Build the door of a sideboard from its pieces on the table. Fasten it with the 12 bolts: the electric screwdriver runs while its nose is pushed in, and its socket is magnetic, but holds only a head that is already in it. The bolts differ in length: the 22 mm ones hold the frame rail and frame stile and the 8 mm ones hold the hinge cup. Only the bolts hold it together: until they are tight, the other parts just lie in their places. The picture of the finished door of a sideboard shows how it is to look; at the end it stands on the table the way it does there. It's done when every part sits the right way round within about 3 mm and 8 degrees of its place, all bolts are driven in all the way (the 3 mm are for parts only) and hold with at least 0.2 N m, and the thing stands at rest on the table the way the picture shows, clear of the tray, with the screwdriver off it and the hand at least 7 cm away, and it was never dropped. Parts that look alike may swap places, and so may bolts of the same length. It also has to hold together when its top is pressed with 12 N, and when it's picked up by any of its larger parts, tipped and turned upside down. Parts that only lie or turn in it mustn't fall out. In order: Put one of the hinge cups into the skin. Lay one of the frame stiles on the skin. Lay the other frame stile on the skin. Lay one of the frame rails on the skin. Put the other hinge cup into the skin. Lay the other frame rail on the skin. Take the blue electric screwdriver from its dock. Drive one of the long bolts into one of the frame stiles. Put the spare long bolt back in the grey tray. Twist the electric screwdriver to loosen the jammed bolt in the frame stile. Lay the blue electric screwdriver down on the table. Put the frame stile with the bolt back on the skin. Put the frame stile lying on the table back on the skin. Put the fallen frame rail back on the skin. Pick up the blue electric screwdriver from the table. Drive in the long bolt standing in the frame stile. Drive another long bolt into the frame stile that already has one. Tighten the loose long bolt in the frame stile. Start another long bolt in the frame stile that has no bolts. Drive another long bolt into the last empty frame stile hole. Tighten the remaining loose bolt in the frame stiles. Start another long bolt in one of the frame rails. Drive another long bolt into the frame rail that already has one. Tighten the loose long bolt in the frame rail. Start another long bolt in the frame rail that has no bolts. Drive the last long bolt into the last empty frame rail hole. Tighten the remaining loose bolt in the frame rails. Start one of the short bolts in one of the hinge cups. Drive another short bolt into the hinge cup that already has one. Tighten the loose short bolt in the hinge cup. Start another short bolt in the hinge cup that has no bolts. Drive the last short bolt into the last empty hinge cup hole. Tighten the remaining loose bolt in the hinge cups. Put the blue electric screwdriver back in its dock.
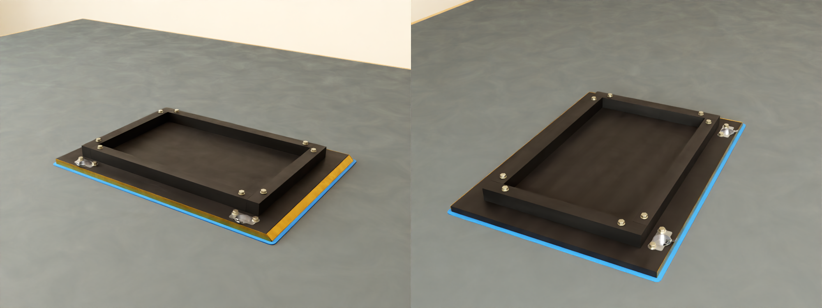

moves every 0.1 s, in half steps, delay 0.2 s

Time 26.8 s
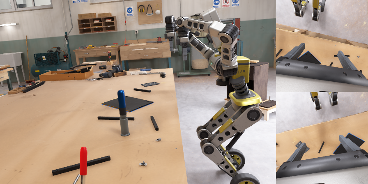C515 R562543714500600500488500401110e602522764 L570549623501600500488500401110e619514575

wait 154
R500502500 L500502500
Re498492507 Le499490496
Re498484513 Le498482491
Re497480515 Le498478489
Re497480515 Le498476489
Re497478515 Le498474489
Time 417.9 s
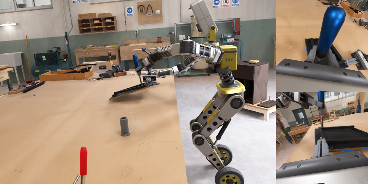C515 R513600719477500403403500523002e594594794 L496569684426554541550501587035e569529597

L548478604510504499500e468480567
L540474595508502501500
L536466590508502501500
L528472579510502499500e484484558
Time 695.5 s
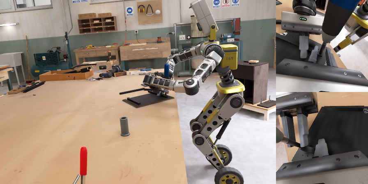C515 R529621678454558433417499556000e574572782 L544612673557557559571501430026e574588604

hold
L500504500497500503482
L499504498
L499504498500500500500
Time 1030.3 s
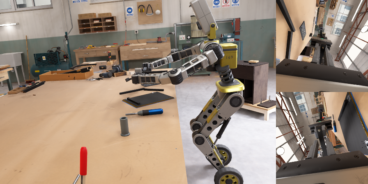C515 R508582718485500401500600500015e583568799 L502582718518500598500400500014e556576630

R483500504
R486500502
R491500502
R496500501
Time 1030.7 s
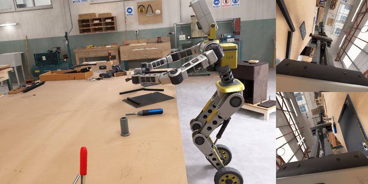C515 R505582721484500401500600500016e581568797 L502582718518500598500400500014e556576630

hold
hold
hold
hold
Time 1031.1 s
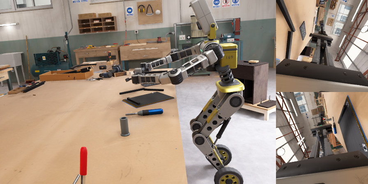C515 R504582721484500401500600500016e580567795 L502582718518500598500400500014e556576630

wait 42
R500500500500500500495
R497500500
R492500499
R486500499
R483498502
R483498502
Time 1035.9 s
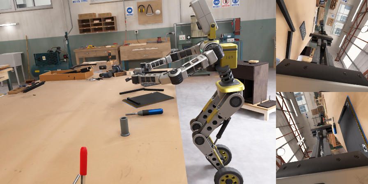C515 R503582721484500401500600500011e580567795 L502582718518500598500400500014e556576630

R486500499
R492500497
R496500495
R499500496
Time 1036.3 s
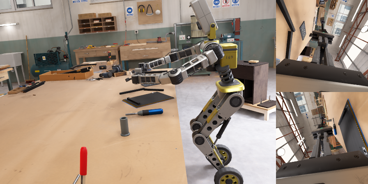C515 R500582721484500401500600500011e577567791 L502582718518500598500400500014e556576630

R499500493
R499500493
R499500493
hold
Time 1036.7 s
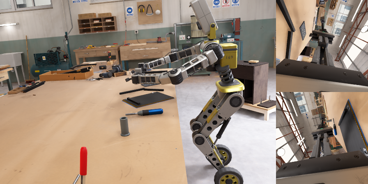C515 R499582720484500401500600500011e577567790 L502582718518500598500400500014e556576630

hold
R500502497 L501500502500500500500
hold
hold
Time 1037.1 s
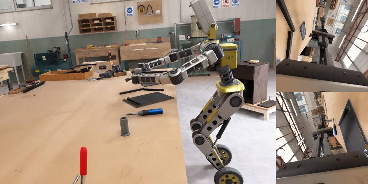C515 R499582719484500401500600500011e577567790 L502582718517500599500400500014e556576630

R500500497
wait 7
R500500500
R501500502
R500500503
R500500503
R500500503
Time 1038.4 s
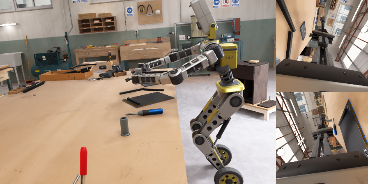C515 R499582719484500401500600500011e577567790 L502582718517500599500400500014e556576630

hold
L500500500
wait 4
R500500500500502500489
hold
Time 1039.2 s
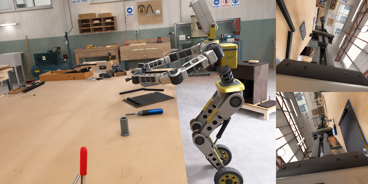C515 R499582720484500401500600500011e577567790 L502582718517500598500400500014e556576630

R500500500500500500500
hold
hold
hold
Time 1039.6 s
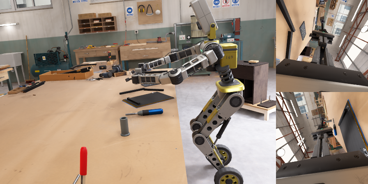C515 R499582720484500401501600500005e577567790 L502582718517500598500400500014e556576630

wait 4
R500498500500500503500
R500500500501500504500
R500500500501500507500
R500498500501500513500
R500498500502500514500e498496501
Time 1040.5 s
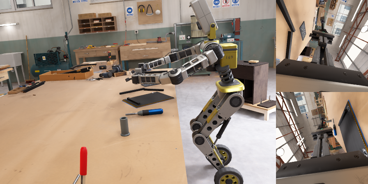C515 R499582720484500401499600501005e577567790 L502582718517500598500400500014e556576630

R500498500503500516500
R500498500503500516500
R500500500502500517500
R500500500502500514500
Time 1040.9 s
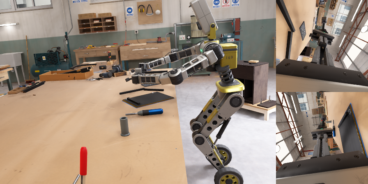C515 R499582720484501401488599503005e577567790 L502582718517499598500400499014e556576630

R500500500502500514500
R500498500502500511500
R500498500501500507500
R502498499500500506500
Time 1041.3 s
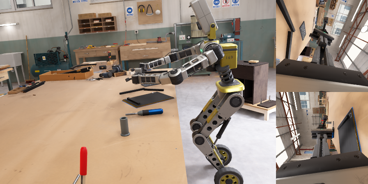C515 R499582720484500401477597504005e577568790 L502582718517500598500400500014e556576630

hold
hold
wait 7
R500500500501500507500
R500500500502500514500
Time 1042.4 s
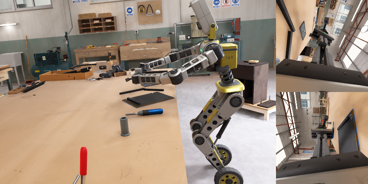C515 R499582720483500401475597505005e577568790 L502582718518499598500400499014e556576630

R500500500503500521500
R500500500505500527500
R500500500505500530500
R500500500505500530500
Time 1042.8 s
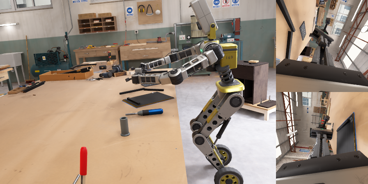C515 R499582720483500401463593507005e577568790 L502582718517500598500400500014e556576630

R500500500504500529500
R500498500504500529500
R500500500504500529500
R500500500504500526500
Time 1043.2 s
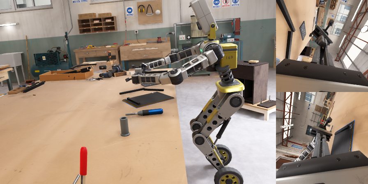C515 R499582720483500401444582510005e578569790 L502582718517500598500400500014e556576630

R500500500503500519500
R500500500501500510500
hold
hold
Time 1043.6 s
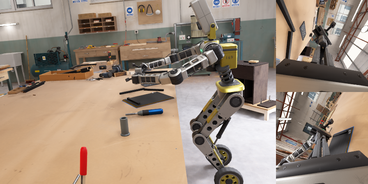C515 R499582720483500401431571512005e578570790 L502582718517500598500400500014e556576630

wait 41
R500500500500500500514
R500500500500500500509
hold
hold
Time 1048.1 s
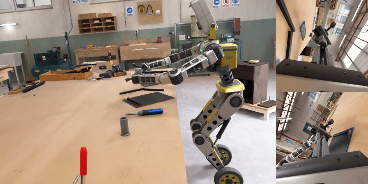C515 R499582720483500401431571512012e578571790 L502582718517500598500400500014e556576630

R501500502500500500516
R501500504
R504500507500500497500
R508500509499500490500
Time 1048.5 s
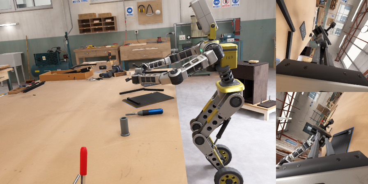C515 R499582720484500401431571512030e578571790 L502582718517500598500400500014e556576630

R512500508496500477500
R520500504493500461500
R526500496491500450500e516490528
R530500495491500444500
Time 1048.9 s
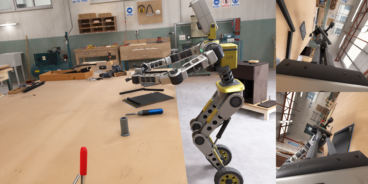C515 R501582722483500401440579510030e579570792 L502582718517500598500400500014e556576630

R529500496490500443500
R527500495490500443500
R524500495491500450500
R517498498493500464500
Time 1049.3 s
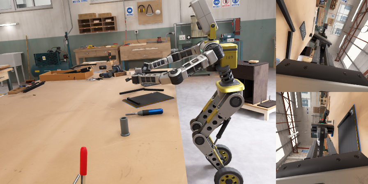C515 R507582721483500401476597504030e583568798 L502582718517500598500400500014e556576630

R511500501497498479500
R506500500499500490500
hold
hold
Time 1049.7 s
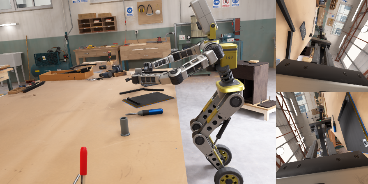C515 R511582720484500401500600500030e585567801 L502582718517500598500400500014e556576630

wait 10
R499500498
R498500494
R498500489
R498500486
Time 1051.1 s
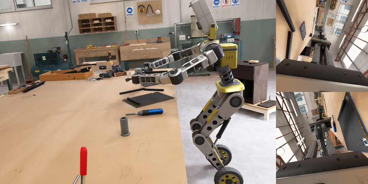C515 R511582720483500401501600500030e585567801 L502582718517500598500400500014e556576630

R497500484
R496500483
R495500485
R498500491
